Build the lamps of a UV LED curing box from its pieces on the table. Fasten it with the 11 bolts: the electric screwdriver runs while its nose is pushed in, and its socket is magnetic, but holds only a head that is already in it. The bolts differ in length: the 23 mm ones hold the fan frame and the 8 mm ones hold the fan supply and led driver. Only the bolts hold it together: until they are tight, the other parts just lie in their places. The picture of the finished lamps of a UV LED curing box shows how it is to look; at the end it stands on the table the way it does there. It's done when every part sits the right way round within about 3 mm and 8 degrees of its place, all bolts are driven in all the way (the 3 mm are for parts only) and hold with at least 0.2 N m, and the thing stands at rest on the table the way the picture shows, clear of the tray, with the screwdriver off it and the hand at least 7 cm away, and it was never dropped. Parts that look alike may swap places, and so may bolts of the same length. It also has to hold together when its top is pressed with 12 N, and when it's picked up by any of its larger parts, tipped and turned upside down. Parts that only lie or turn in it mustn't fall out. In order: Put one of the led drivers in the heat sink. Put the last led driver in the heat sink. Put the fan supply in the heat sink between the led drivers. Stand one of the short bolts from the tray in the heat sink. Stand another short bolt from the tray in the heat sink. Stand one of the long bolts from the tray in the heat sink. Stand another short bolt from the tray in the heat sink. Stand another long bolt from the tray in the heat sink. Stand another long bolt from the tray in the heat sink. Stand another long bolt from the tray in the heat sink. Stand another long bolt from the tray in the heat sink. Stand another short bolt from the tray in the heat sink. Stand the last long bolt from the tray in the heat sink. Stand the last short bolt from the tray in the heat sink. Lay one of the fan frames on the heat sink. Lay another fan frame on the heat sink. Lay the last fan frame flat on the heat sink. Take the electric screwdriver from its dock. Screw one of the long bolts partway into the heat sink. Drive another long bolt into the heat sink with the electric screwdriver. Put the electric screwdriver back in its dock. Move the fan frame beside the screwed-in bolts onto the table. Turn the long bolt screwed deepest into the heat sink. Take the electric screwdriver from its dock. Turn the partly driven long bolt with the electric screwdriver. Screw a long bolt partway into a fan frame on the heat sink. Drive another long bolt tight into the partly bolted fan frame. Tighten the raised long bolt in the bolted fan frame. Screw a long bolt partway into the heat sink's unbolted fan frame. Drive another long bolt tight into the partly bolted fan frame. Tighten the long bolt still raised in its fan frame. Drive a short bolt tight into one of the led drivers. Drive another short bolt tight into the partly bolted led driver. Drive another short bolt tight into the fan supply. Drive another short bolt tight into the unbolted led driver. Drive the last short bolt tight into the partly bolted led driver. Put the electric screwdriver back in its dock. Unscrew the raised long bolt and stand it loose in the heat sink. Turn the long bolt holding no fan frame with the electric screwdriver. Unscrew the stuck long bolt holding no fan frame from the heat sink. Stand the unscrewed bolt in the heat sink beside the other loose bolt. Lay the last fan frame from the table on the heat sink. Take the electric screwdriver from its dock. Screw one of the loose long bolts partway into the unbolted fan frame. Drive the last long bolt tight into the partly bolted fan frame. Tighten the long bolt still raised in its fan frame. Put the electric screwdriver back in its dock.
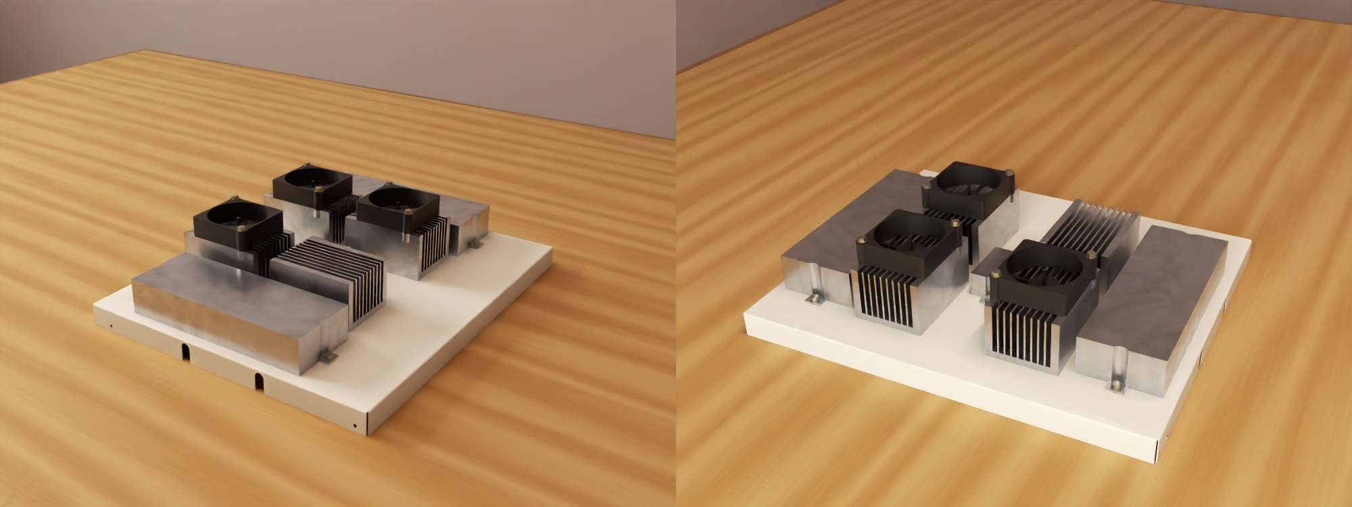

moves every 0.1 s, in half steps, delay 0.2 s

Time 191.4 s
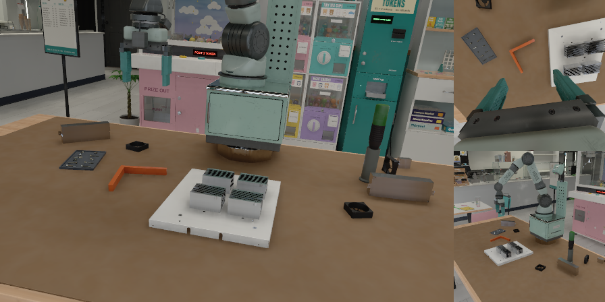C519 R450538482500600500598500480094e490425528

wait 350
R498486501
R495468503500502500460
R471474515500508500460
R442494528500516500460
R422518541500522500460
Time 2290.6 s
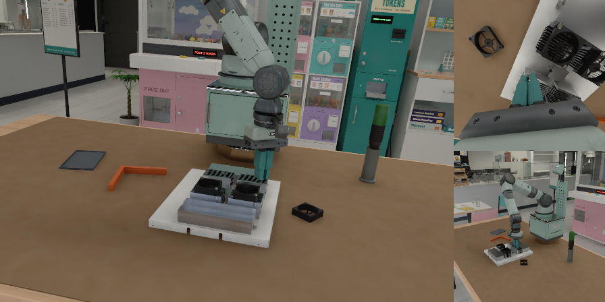C519 R526586456500600500409500458006e478466482

hold
hold
R501500502500504500500
R500500500500512500500
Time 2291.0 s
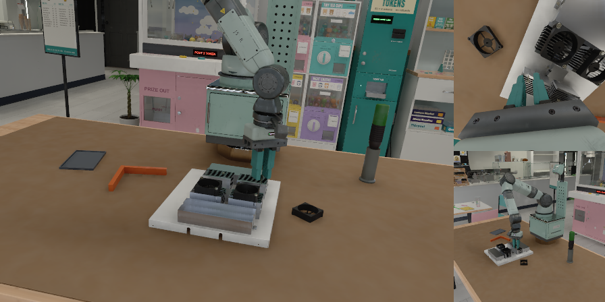C519 R525586457500600500409500458011e479466482

R500500500500526500500
R500500500500544500500
R501500502500560500500
R501500502500576500500e516492499
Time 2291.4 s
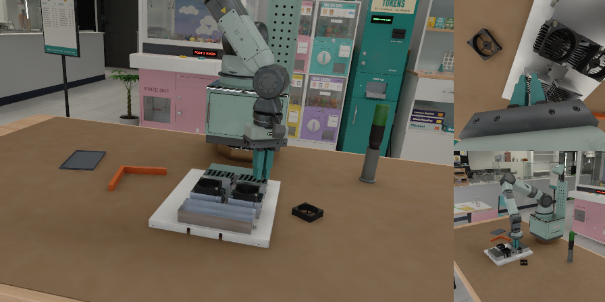C519 R525586456500600499404500470011e480465483

R500500500500592500500
R499500498502600499500
R500500500502602499500
R500500500500606500500
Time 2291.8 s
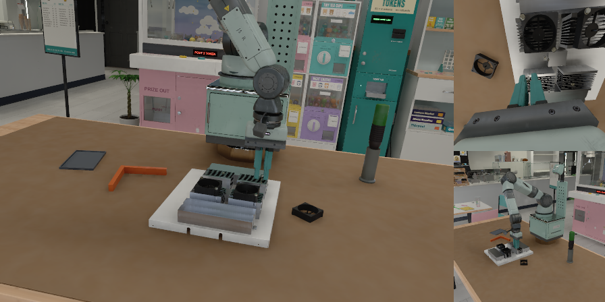C519 R526586457500600500404500527011e484462482

R500500500501606502500
R500500500500604500500
R500500500500604500500
R500500500500602500500e533486502
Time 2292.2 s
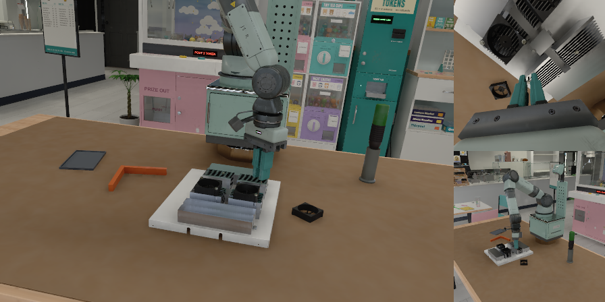C519 R526586456500600500448499585011e491458483

R500500500500604500500
R500500500500604500500
R500498500500602500500
R499498498500604500500
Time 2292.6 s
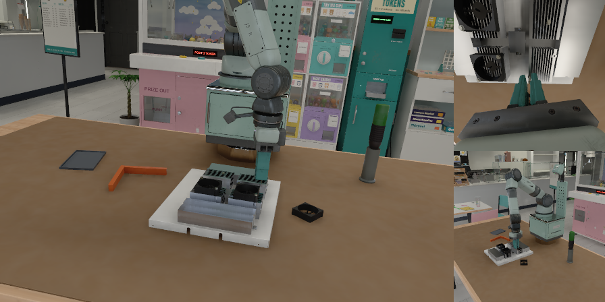C519 R525586457500600500519500598011e499455483

R500500500500604500500
R502500499500602500500
R500500500500604500500
R500500500500602500500
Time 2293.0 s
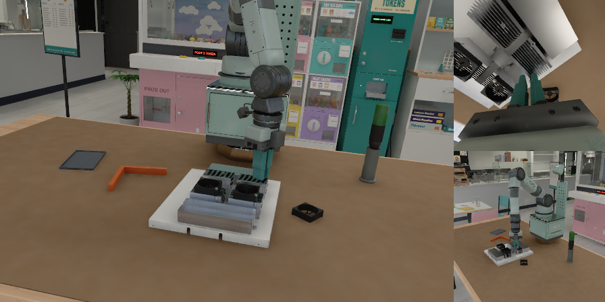C519 R526586456500600500580500560011e508452484

R500500500502602499500
R500500500502602499500
R500500500500602500500
R501500502500602500500
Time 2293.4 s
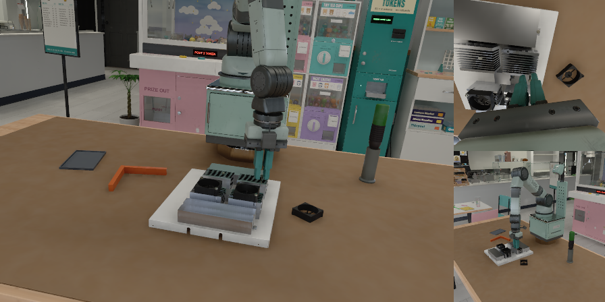C519 R526586456500600500600500490011e514451484

R500500500500604500500
R500500500500602500500
R503500501500602500500
R501500502500600500500e524500503
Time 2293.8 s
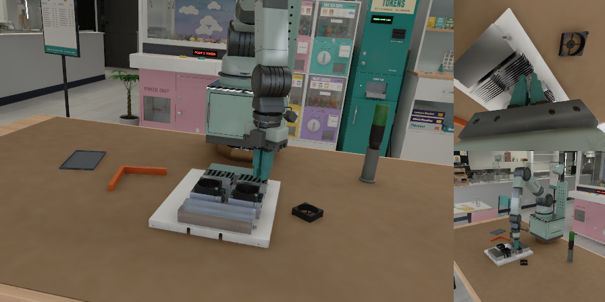C519 R526586456500600500567500425011e521451485

R501500502500602500500
R498500501500604500500
R500500500500602500500
R500500500500602500500
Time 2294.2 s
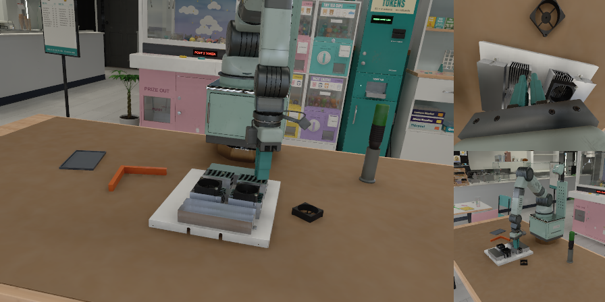C519 R526586457500600500499500400011e526451486

R500500500500600500500
R500500500500590500500
R500500500500578500500
R499500498500568500500e518504502
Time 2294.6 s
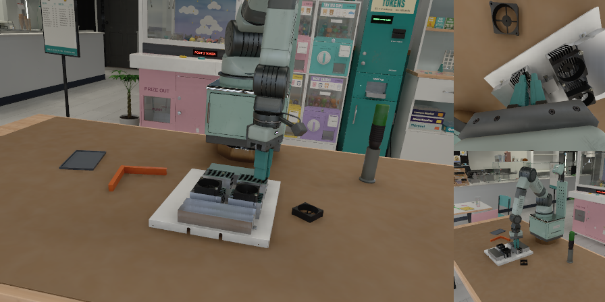C519 R526586457500600500433500426011e533451486

R499500498500560500500
R499500498500540500500
R500500500500516500500
hold
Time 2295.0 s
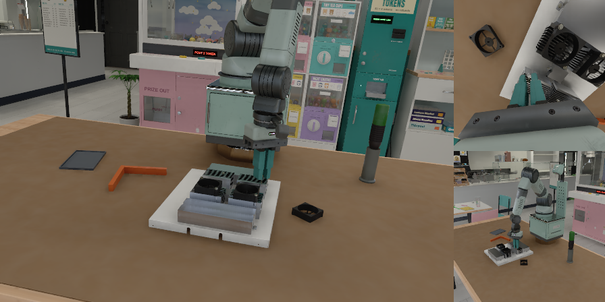C519 R526586456500600500406500465011e536452487

hold
R500500500500500500500
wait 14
R501502502500500500489
hold
hold
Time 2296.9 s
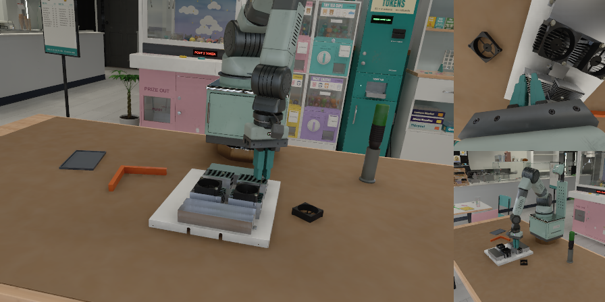C519 R526586456500600500405500468011e536452487

hold
hold
R500500500500490500500
R500500500500476500500
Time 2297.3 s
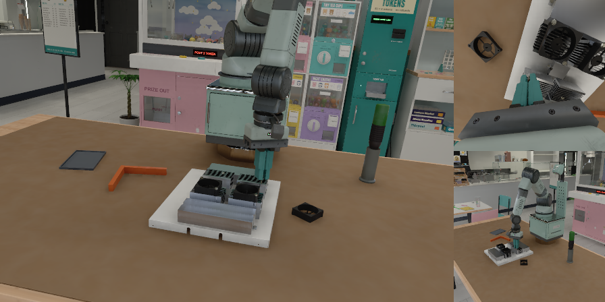C519 R526586457500600500405500468006e536452487

R500500500500458500500
R500500500500442500500
R500500500500424500500
R500500500500408500500
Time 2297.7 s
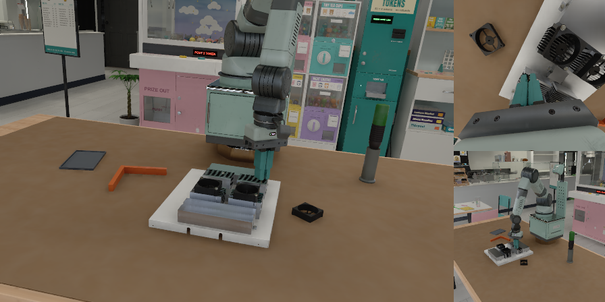C519 R526586457500600500417500444006e534452486

R500500500500400500500
R500500500500398500500
R500500500500398500500
R500500500500398500500
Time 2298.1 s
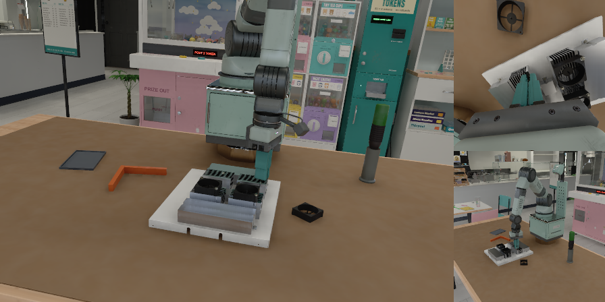C519 R526586457500600500473500404006e528451486

R500500500500398500500
R500500500500398500500e468500495
R500500500500400500500
R500500500500398500500
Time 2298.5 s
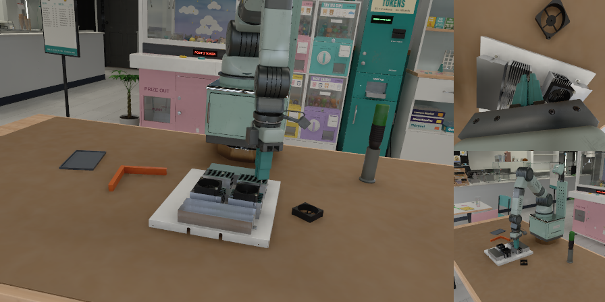C519 R526586457500600500545500411006e522451485

R500500500500396500500
R498500501500398500500
R497500499500400500500
R497500499500396500500
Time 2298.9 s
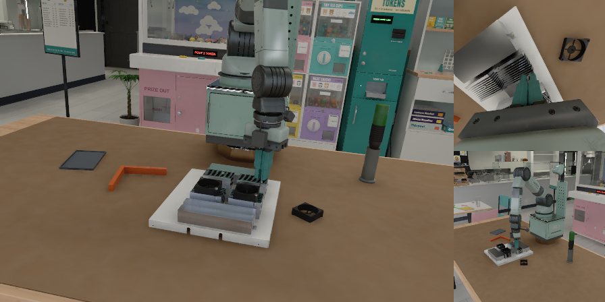C519 R526586457501600500593499463006e516451484

R497500499501398502500e466506496
R498500501498398501500
R498500501498400501500
R498500501500396500500
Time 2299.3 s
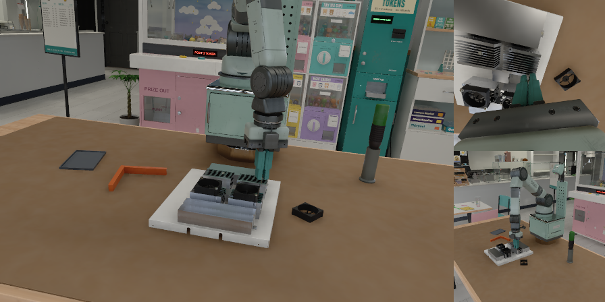C519 R526586456500600500593500536006e509452484

R498500501501398502500
R498500501500398500500e454512497
R498500501500396500500
R498500501500398500500
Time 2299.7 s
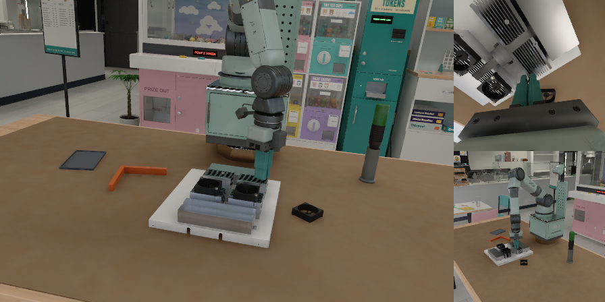C519 R526586456500600500545500589006e501454483

R498500501501396502500
R498500501501398502500
R498500501500398500500
R498500501500396500500
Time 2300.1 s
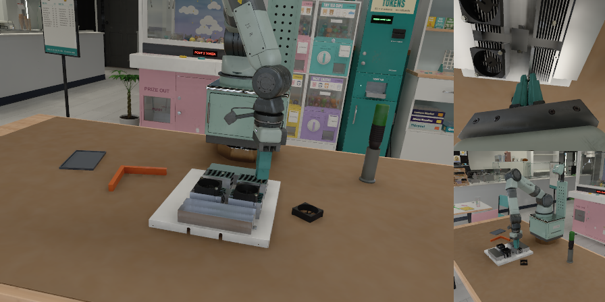C519 R526586457500600500473500596006e493457482

R498500501500396500500
R497500499500398500500e463522499
R497500499500398500500
R497500499500400500500
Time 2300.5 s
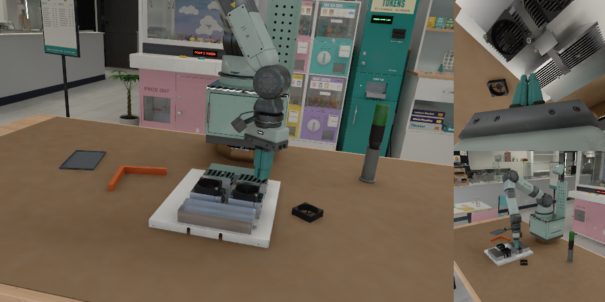C519 R526586457500600500415500552006e486461482

R497500499500406500500
R498500501501420502500
R498500501501432502500e480516499
R498500501500438500500
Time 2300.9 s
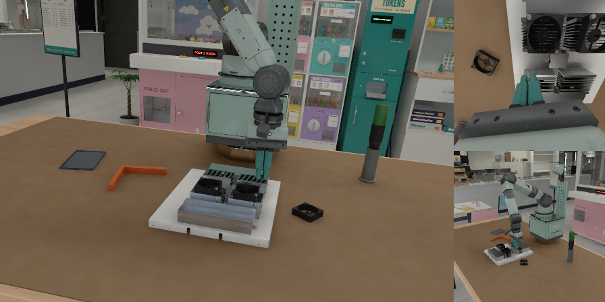C519 R526586456500600500401500489006e481464482

R498500501500456500500
hold
hold
hold
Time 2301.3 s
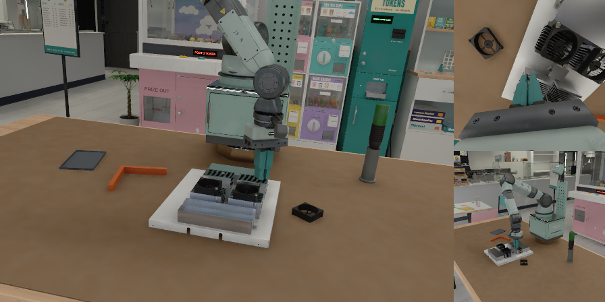C519 R526586456500600499409500459006e478466482

hold
hold
hold
hold
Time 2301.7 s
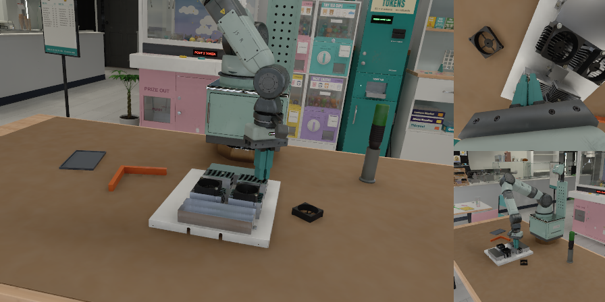C519 R526586456500600499409500459006e478466482

hold
R498500501501502502515
R498500501501502502505
hold
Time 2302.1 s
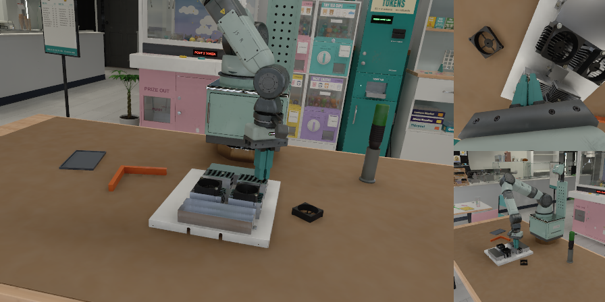C519 R526586456500600499409500459006e478466482

hold
hold
R500500500500512500500
R500500500500528500500
R500500500500546500500
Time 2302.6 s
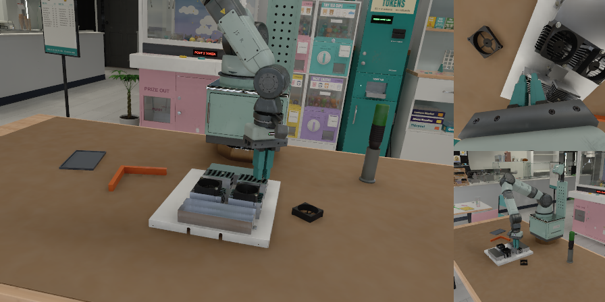C519 R526586457499600500409499460011e478466482

R500500500500562500500
R500502500500580500500
R500500500500594500500
R500500500500602500500e522486500
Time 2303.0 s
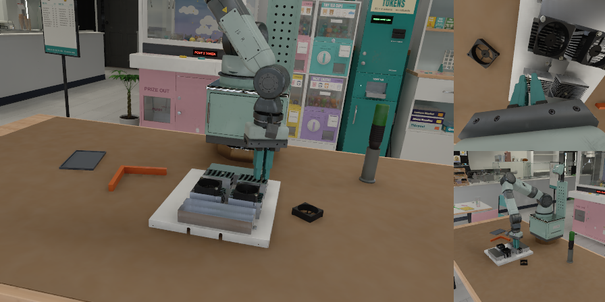C519 R526586457499600500400499495011e482464482

R501500502500602500500
R501500502500604500500
R500500500500604500500
R500500500500604500500
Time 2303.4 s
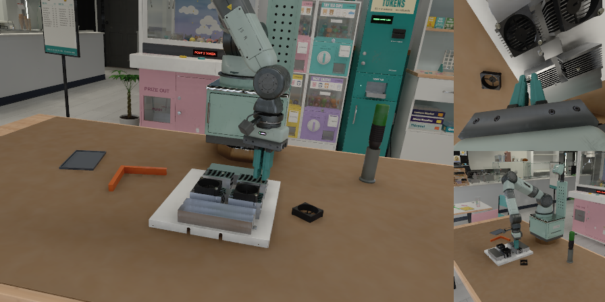C519 R526586457499600500421499562011e487460482

R500500500500604500500
R500500500500602500500
R500500500500604500500
R500500500500602500500
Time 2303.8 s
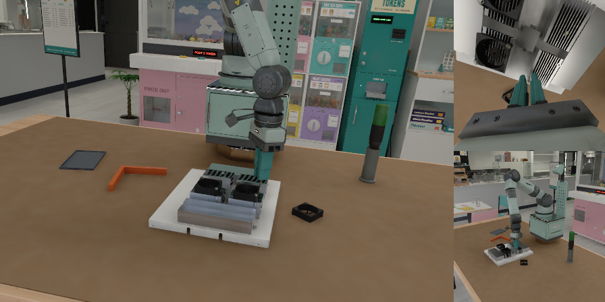C519 R526586457499600500484500599011e495456483

R500500500500602500500
R500500500500604500500
R500500500500604500500e531492503
R500500500500602500500
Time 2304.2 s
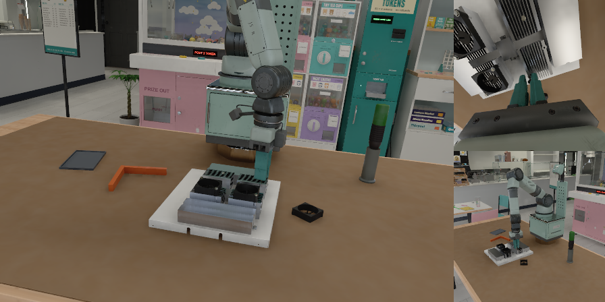C519 R526586457500600500555500584011e504453483

R500500500500602500500
R500500500500602500500
R500500500500602500500
R500500500500602500500
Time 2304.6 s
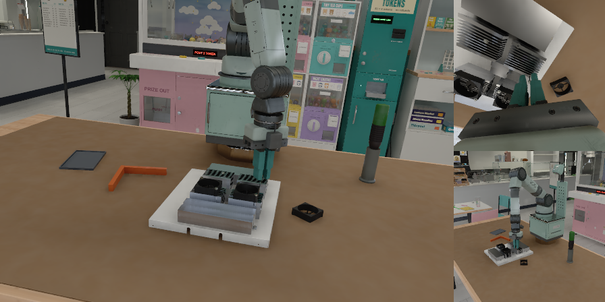C519 R526586457500600500597500525011e511452484

R500500500500602500500
R500498500500604500500
R500498500500602500500
R500500500500602500500
